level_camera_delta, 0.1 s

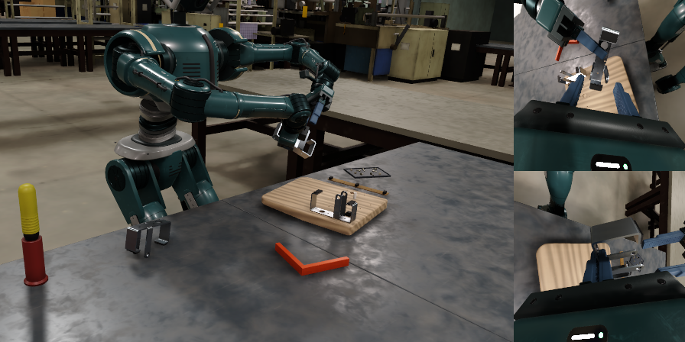R 116 402 1423, -2 68 73, 32 -69 65, 3. L 178 353 1497, -32 69 -65, -43 51 75, 54. Base. Camera 1353, 2 33 94, 100 -5 0

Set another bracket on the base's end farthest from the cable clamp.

R500499500500500500497 L493513487499501499500 B500500500
